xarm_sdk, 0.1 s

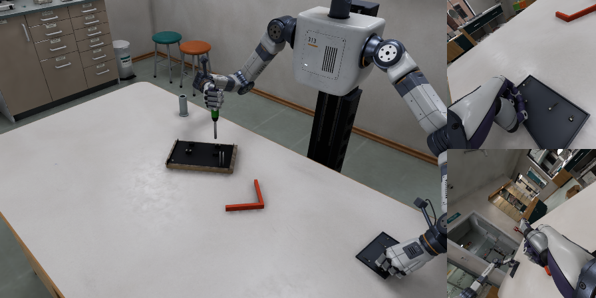R 466 -167 281, -17 98 5, 99 17 4, 0, tips 54 100 78, 23 34 62, 5 29 64, -11 31 70, -28 42 75. L 534 511 0, -12 -21 -97, -87 49 0, 0, tips 18 -40 105, 19 -52 107, 7 -45 63, -10 -42 56, -22 -42 51. Base. Camera 1298 573 856, -59 -55 -59, -68 74 0
right.set_servo_cartesian([466.2, -167.2, 280.6, 41.1, -86.3, -121.5])
right.set_gripper_position(0)
right.move_thumb(54.1, 100.4, 77.8)
right.move_index(23.0, 34.0, 61.6)
right.move_middle(5.3, 28.9, 64.0)
right.move_ring(-10.9, 31.5, 69.6)
right.move_little(-28.1, 41.6, 74.7)
left.set_servo_cartesian([533.9, 510.9, 0.4, 179.9, -14.1, -119.5])
left.set_gripper_position(0)
left.move_thumb(17.7, -39.6, 105.4)
left.move_index(19.1, -52.4, 107.3)
left.move_middle(6.6, -44.6, 62.9)
left.move_ring(-10.3, -41.6, 56.4)
left.move_little(-21.7, -41.7, 51.1)
base.move(0.0, 0.0, 0.0)

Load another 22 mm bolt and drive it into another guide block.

right.set_servo_cartesian([465.7, -167.3, 281.3, 45.2, -86.5, -125.6])
right.move_index(22.4, 35.1, 61.2)
right.move_middle(5.2, 32.3, 59.1)
right.move_ring(-10.8, 33.1, 66.4)
right.move_little(-28.3, 42.5, 74.2)
left.set_servo_cartesian([533.3, 511.6, 16.4, 180.0, -14.0, -119.6])
left.move_thumb(17.8, -43.9, 103.3)
left.move_index(20.0, -49.2, 105.7)
left.move_middle(6.6, -44.4, 62.7)
left.move_ring(-10.1, -43.4, 55.6)
left.move_little(-21.1, -41.0, 51.6)
